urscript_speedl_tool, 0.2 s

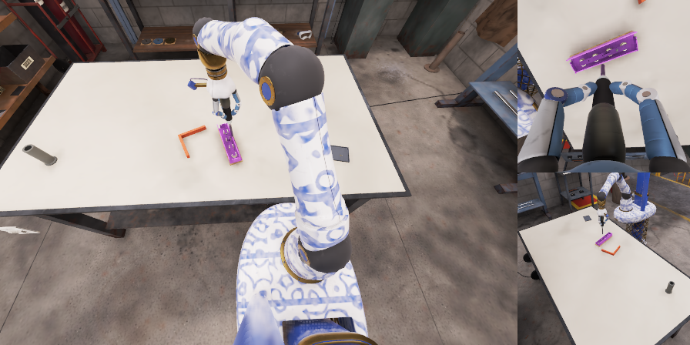R -115 502 529, 4 100 1, 50 -3 87, 23, tips 0 -20 146, 17 9 146, -17 9 147. Base. Camera 700, 0 88 48, 100 0 0

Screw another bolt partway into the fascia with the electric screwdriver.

speedl(in_tool([0.042, -0.028, 0.067, 0.00, 0.00, 0.00]), a=5)
rq_move(240)
set_thumb([0.000, 0.000, 0.000])
set_index([0.000, 0.000, 0.000])
set_middle([0.000, 0.000, 0.000])
set_base([0.000, 0.000, 0.00])
